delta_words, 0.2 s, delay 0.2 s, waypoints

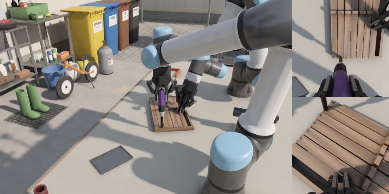R 169 641 1080, -35 90 -27, -61 0 79, 9. L 61 506 957, 1 100 -1, 100 0 8, 29. Camera 1454, -1 47 88, 100 2 0

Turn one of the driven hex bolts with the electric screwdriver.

R right 1 down 9 near 1 tipright 1 open 1 L down 6 tipaway 0 close 10
